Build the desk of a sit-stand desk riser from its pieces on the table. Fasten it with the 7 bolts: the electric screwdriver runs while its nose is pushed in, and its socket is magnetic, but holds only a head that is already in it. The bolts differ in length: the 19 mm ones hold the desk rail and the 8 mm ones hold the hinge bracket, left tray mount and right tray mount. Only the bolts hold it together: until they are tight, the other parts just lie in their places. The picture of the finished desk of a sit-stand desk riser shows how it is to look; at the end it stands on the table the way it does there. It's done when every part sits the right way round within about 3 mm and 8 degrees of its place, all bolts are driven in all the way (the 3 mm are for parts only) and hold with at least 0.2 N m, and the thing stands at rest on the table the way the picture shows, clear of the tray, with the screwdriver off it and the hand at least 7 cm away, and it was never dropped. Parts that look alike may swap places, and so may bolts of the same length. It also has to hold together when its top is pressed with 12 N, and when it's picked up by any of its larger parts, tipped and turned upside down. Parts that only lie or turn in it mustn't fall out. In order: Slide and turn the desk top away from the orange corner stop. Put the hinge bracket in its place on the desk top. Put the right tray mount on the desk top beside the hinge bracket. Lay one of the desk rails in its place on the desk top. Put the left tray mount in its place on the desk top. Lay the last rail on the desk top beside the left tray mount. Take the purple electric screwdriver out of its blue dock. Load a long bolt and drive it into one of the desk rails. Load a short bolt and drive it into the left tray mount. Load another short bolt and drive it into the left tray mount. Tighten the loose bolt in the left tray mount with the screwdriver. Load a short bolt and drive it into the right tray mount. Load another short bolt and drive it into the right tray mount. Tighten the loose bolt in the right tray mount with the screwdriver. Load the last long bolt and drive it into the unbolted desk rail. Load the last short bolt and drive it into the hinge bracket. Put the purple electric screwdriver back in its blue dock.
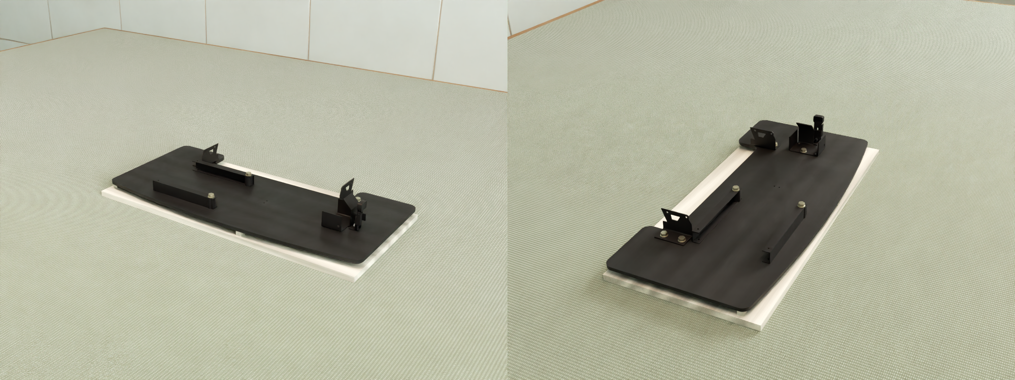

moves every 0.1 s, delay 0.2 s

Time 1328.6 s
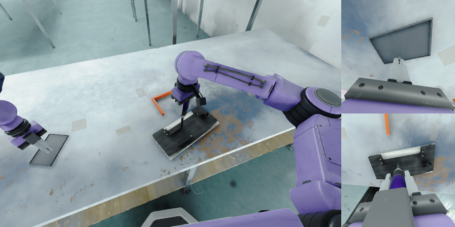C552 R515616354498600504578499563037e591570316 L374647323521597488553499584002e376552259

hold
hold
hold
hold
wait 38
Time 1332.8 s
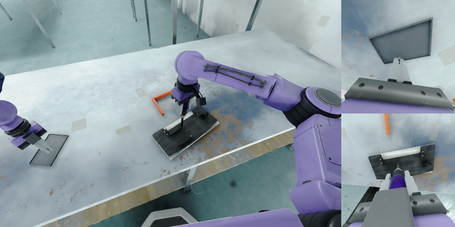C552 R515616354498600504578499562037e591570316 L374647323521597488553499584002e376552259

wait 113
L500499501
L501491501500499500500
L504483501499496499500
L514481500496486496500
L523484500493476492500
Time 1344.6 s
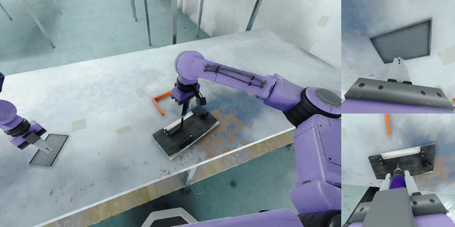C552 R515616354498600504578499562037e591570316 L374646323521597488553499585002e376551259

L532490500491467489500
L537493501490462487500
L539496502489460487500
L539497503489459487500
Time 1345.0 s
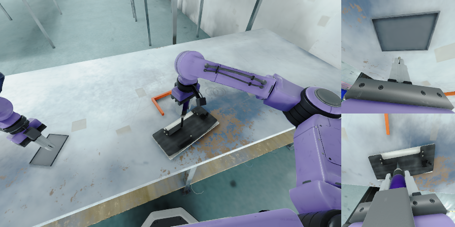C552 R515616354497600504578499562037e591570316 L381641323531594488530502595002e376549258

R499501500501500499500 L539497504489459487500
R498498499501500498500 L538498505489459487500
R495498496503500496500 L538498504488459486500
R492500494505500493500e489496504 L538497504488459486500
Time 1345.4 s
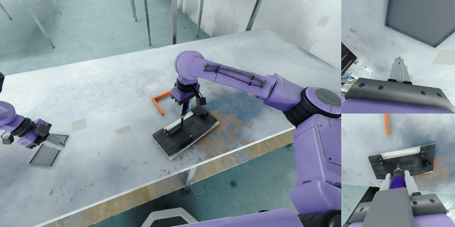C552 R515616354498600504578499562037e591570316 L393640324548588496487512599002e376547256

R489501492507500491500 L538497503487459487500
R487502491508500490500 L538497502486459487500
R487502490508500490500 L539497502483461487500
R487503490508500491500 L539498502481462487500
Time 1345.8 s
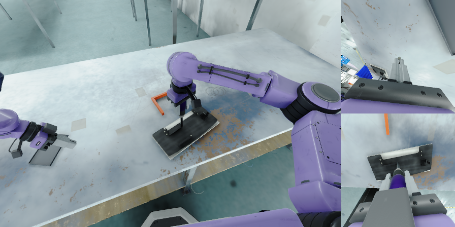C552 R512614352506599510578489562037e588567317 L404638325559580509449528581002e375546252

R488503490508500491500 L539499502479463487500
R487504490508499491500 L538499502477464487500
R487504490508499490500e476492505 L538500501475466487500
R487505490508499490500 L539500501473468486500
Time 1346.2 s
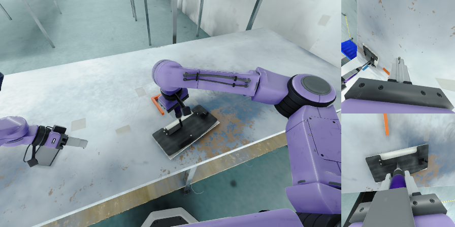C552 R509614350516597518576477560037e581563319 L415638325563575518429547552002e376543251

R487505491508500490500 L540499500471470485500
R488505492508500491500 L540499499470471484500
R489504492507500492500 L540498498468473484500
R490503493507499493500 L540499498467476483500
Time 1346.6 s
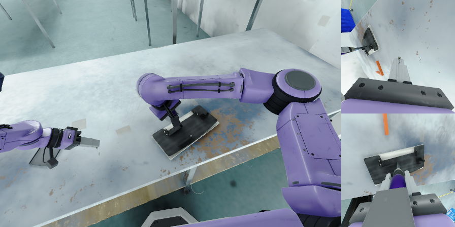C552 R505617346529591528571460557037e573560320 L429639325568571521427569503002e379540256

R493500495505500495500 L539499498466478482500
R497497497 L539498498466480481500
R499491499 L538497498465482480500
R500485499500500500500 L538495498465483479500
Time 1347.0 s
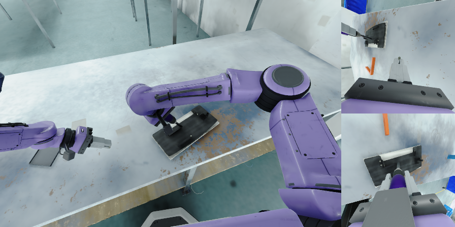C552 R502618344536587534568451554037e565557320 L441638325575564516445574460002e383539263

R497474497499499502500e502487497 L537495498464484478500
R493463494497500504500 L537495499464484478500
R482455486492500510500e502483496 L536495499464485478500
R470453479488500515500 L537494499465485478500
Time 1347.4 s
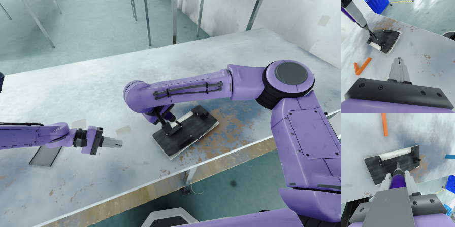C552 R501615344536587534568450554037e564554320 L452637324584553509468563429002e385543270

R460453473484500521500 L537495500465485478500
R456456470482500524500e497496499 L537495500465484478500
R456462470481500524500 L537496501468486480500
R460471472483500522500 L536496502473488483500
